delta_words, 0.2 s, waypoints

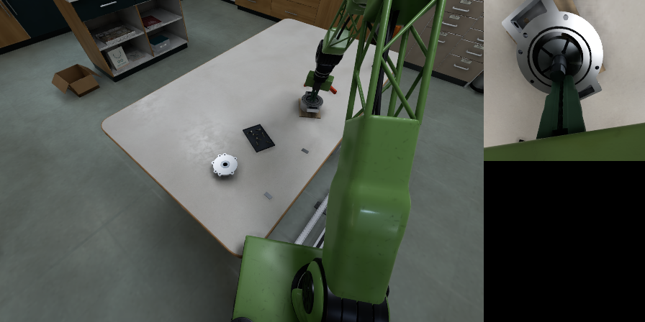R 350 659 829, -1 100 1, 91 1 -42, 2. Base. Head 10 55. Camera 724, 0 82 57, 100 0 0

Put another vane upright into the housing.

R down 7 tipaway 0 close 2 B500500500
